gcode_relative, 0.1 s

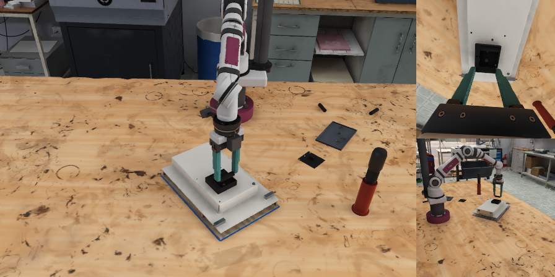R 495 -24 125, 3 2 -100, -60 80 0, 48. Camera 1276 -46 815, -80 -3 -60, -4 100 0

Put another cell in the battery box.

G91 G1 X-0.3 Y-0.8 Z-4.2 A0.1 B-0.2 C0.1 S37.7
